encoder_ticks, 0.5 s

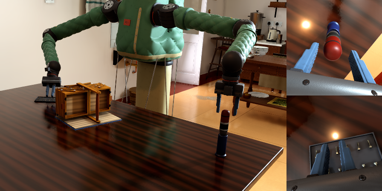R joints 41 61 -75 118 -148 31 31, 673 -207 40, 56 49 -67, 66 -75 0, 20. L joints 65 82 -75 70 90 -79 2, 650 925 202, 0 0 -100, -26 97 0, 59. Torso joints 751. Camera 1955 1449 631, -78 -57 -27, -60 80 5
2514,2743,1197,3385,366,2401,2405,20,2793,2985,1191,2841,3077,1146,2070,59,751

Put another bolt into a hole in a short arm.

2501,2737,1198,3370,359,2390,2401,12,2793,2986,1191,2841,3077,1146,2070,59,751
